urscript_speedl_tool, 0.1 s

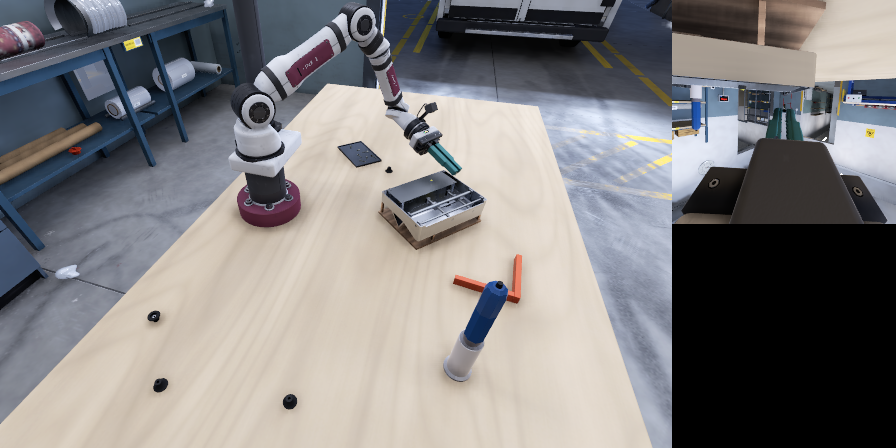R 313 480 762, 56 33 -76, 81 -3 59, 6. Camera 591, 0 66 75, 100 0 0

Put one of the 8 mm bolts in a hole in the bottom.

speedl(in_tool([0.022, 0.006, 0.014, 0.00, 0.00, 0.00]), a=5)
rq_move(239)
